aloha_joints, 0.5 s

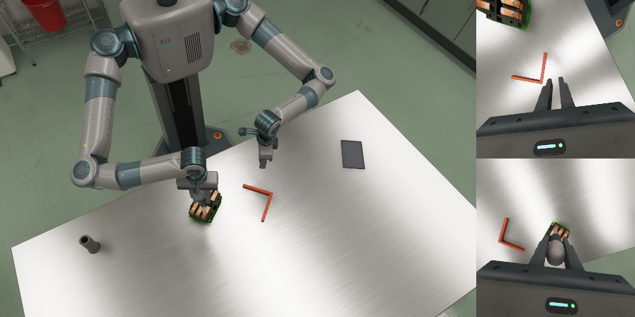R joints 68 33 -64 105 -106 107 95, 594 -168 205, 0 0 -100, -50 -87 0, 34. L joints 64 30 -70 111 71 -103 136, 545 116 151, 0 0 -100, -88 48 0, 17. Torso joints 752. Base. Camera 1089 -296 1293, -46 25 -85, 48 88 0
[1.115, 0.525, -1.225, 1.931, 1.231, -1.793, 2.372, 0.13, 1.178, 0.577, -1.120, 1.826, -1.852, 1.864, 1.655, 0.27, 0.752, 0.000, 0.000, 0.000]

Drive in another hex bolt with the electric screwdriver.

[1.115, 0.525, -1.225, 1.928, 1.231, -1.792, 2.369, 0.13, 1.168, 0.577, -1.125, 1.819, -1.862, 1.852, 1.647, 0.19, 0.752, 0.000, 0.000, 0.000]
